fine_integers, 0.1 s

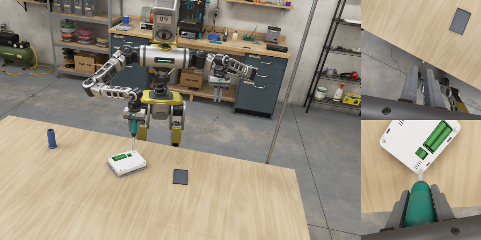R 406 -155 175, 1 -2 -100, -10 -99 2, 34. L 380 280 369, 21 0 -98, 0 -100 0, 11. Base. Camera 1791 -87 1036, -86 11 -49, 8 99 9
40564,-15489,17547,31219,-1620,106,3355,37972,28022,36896,31223,-28,3329,1143,0,0,0

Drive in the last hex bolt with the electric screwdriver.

40518,-15399,17229,31342,-1629,12,0,38000,28041,36879,31223,-29,3323,1143,0,5,1
